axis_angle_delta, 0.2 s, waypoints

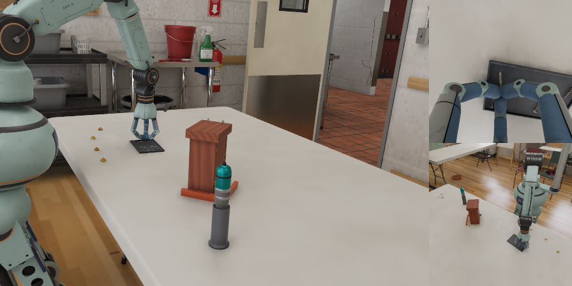R 480 216 17, 2 5 -100, -43 -90 -5, 0, tips 0 -8 132, 7 5 132, -7 4 132. Base. Camera -101 -1245 494, 50 81 -29, 86 -51 6

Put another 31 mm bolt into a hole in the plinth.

position: 0.0 0.0 0.4; rotation: -0.51 0.84 0.20 0.1; gripper: 0.0; thumb: 0.0 0.4 -0.2; index: -0.6 -0.3 -0.4; middle: 0.6 -0.4 -0.4
base: 0.0 0.0 0.0
